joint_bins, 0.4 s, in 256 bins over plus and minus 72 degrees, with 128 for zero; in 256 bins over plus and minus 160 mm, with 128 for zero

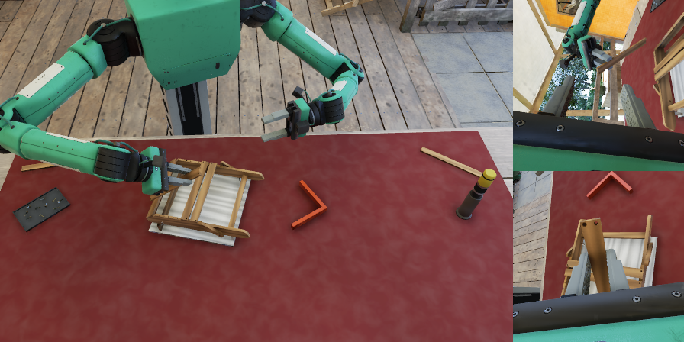R joints 80 57 -73 102 -55 66 -28, 579 -180 251, -2 77 -64, 91 -25 -33, 21. L joints 42 43 -37 111 -51 49 -148, 536 72 289, 0 -100 0, 0 0 -100, 60. Torso joints 567. Base. Camera 1300 -302 1136, -58 26 -77, 41 91 1

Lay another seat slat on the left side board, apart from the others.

126 113 128 113 149 114 157 40 129 128 128 128 128 128 129 139 127 128 128 128
